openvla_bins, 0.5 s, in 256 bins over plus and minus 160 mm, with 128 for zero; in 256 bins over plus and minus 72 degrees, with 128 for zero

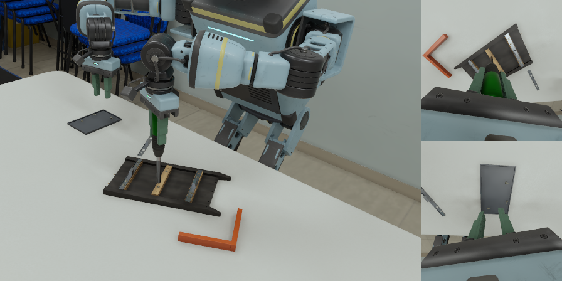R -348 -152 1407, -8 86 50, -92 -26 30, 30. L -127 -12 1057, -8 86 50, -53 -46 72, 31. Base. Camera 1461, 8 -86 -50

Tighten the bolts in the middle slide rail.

128 128 128 128 128 128 68 128 133 131 128 128 128 0 128 128 128
